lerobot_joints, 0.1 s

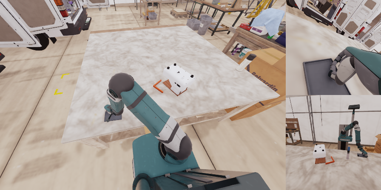R joints -44 50 117 -33 10, 442 398 0, 5 19 -98, 80 58 15, 0, tips 18 40 105, 19 54 107, 7 45 63. Torso joints 605. Base. Camera 13 161 788, 59 -10 -80, -17 -99 0
{"j1.pos": -44.0, "j2.pos": 49.6, "j3.pos": 116.6, "j4.pos": -32.6, "j5.pos": 10.0, "grip.pos": 0, "thumb_x.pos": 17.7, "thumb_y.pos": 40.4, "thumb_z.pos": 105.2, "index_x.pos": 19.0, "index_y.pos": 53.6, "index_z.pos": 107.1, "middle_x.pos": 6.6, "middle_y.pos": 45.1, "middle_z.pos": 62.7, "t1.pos": 604.7, "forward.pos": 0.0, "left.pos": 0.0, "turn_left.pos": 0.0}

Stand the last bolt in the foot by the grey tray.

{"j1.pos": -44.0, "j2.pos": 48.8, "j3.pos": 117.0, "j4.pos": -32.2, "j5.pos": 10.0, "grip.pos": 0, "thumb_x.pos": 17.9, "thumb_y.pos": 43.3, "thumb_z.pos": 103.9, "index_x.pos": 20.0, "index_y.pos": 50.6, "index_z.pos": 105.1, "middle_x.pos": 6.6, "middle_y.pos": 44.3, "middle_z.pos": 63.4, "t1.pos": 604.8, "forward.pos": 0.0, "left.pos": 0.0, "turn_left.pos": 0.0}
